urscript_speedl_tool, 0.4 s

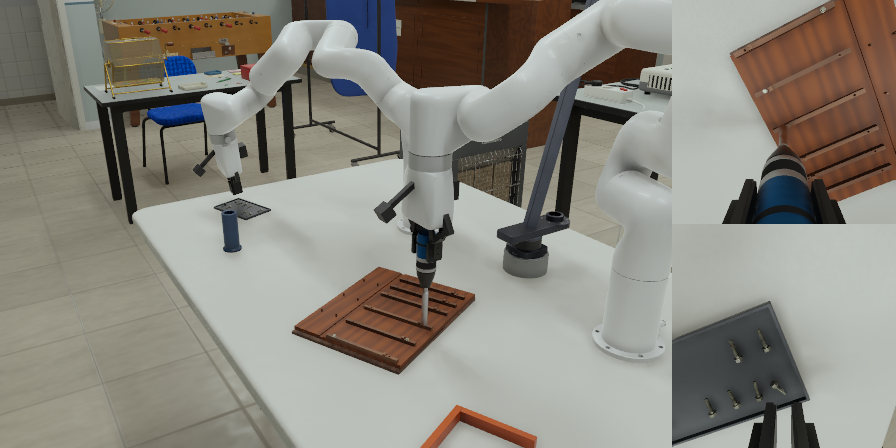R -318 630 1825, 12 98 14, -45 -7 89, 10. L 153 496 1078, -1 100 0, -48 0 88, 37. Camera 688, -1 39 92, 100 3 0

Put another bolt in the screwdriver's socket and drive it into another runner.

speedl(in_tool([0.023, -0.019, -0.007, 0.14, 0.16, 1.51]), a=5) # right
rq_move(226) # right
speedl(in_tool([0.000, 0.000, 0.000, 0.00, 0.00, 0.00]), a=5) # left
rq_move(176) # left
